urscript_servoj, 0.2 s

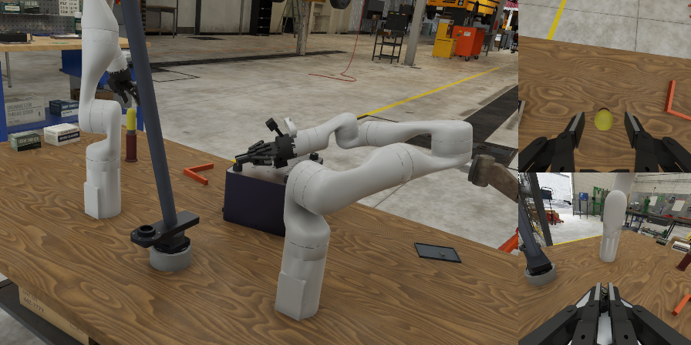R joints -21 83 -80 100 10 54 97, 312 24 193, -65 69 -32, 70 71 11, 8. L joints -38 11 19 117 -42 39 77, 406 618 239, 49 8 -87, 16 -99 0, 57. Camera -730 -706 627, 79 51 -35, 57 -82 10
servoj([-0.3743, 1.4517, -1.4039, 1.7420, 0.1752, 0.9507, 1.6911]) # right
rq_move(230) # right
servoj([-0.6593, 0.1922, 0.3315, 2.0458, -0.7401, 0.6760, 1.3513]) # left
rq_move(86) # left

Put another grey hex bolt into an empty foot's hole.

servoj([-0.3723, 1.4530, -1.4022, 1.7470, 0.1761, 0.9459, 1.6908]) # right
rq_move(255) # right
